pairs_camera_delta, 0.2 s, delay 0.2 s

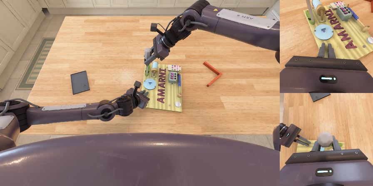R 35 -172 633, -60 37 70, 0 -88 47, 34. L 29 0 694, 44 -26 86, 82 51 -27, 10. Base. Head 0 62. Camera 643, 0 -47 -88

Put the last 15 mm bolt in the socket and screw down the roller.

R: position x=+0 y=-4 z=-6 rotation rx=+0.0 ry=-0.1 rz=+0.0 grip=-34 | L: position x=-1 y=+3 z=+4 rotation rx=-0.5 ry=-0.4 rz=+0.3 grip=+1 | base forward=+0 left=+0 turn_left=+0.0 | head pan=+0.0 tilt=-0.2
